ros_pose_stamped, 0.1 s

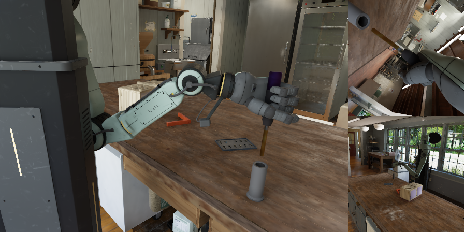R -141 -613 274, -76 -64 -9, 65 -76 -9, 0, tips 44 75 124, 27 48 79, 7 48 79, -13 43 73. Base. Camera -622 -312 425, 95 -3 -32, -3 -100 2
pose: {position: {x: -0.1407, y: -0.6129, z: 0.2745}, orientation: {x: 0.683, y: 0.284, z: -0.643, w: 0.201}}
gripper: {position: 0.0000}
thumb: {thumb_x: 0.0439, thumb_y: 0.0749, thumb_z: 0.1237}
index: {index_x: 0.0271, index_y: 0.0483, index_z: 0.0789}
middle: {middle_x: 0.0070, middle_y: 0.0477, middle_z: 0.0785}
ring: {ring_x: -0.0133, ring_y: 0.0432, ring_z: 0.0731}
base: {forward: 0.0000, left: 0.0000, turn_left: 0.000}

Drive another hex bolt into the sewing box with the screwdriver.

pose: {position: {x: -0.1394, y: -0.6134, z: 0.2750}, orientation: {x: 0.688, y: 0.285, z: -0.636, w: 0.200}}
thumb: {thumb_x: 0.0431, thumb_y: 0.0778, thumb_z: 0.1218}
index: {index_x: 0.0288, index_y: 0.0555, index_z: 0.0691}
middle: {middle_x: 0.0072, middle_y: 0.0548, middle_z: 0.0698}
ring: {ring_x: -0.0142, ring_y: 0.0519, ring_z: 0.0666}
